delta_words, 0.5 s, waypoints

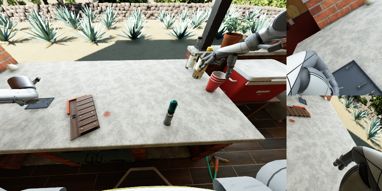R 357 267 420, 0 100 0, -79 0 61, 104, tips 9 -10 133, 26 112 135, 7 112 136, -11 43 71. L -743 504 413, -8 99 13, 100 8 6, 0, tips 19 -45 122, 19 -57 124, 7 -48 75, -11 -45 66. Base. Camera 548, 0 72 69, 100 0 0

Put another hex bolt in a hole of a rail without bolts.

R right 0 close 1t500500501i500500500m500500500r500500499 L right 42 up 15 near 7 tipnear 4 cw 19 tipleft 8 open 1t500499500i500503499m500501501r500501502
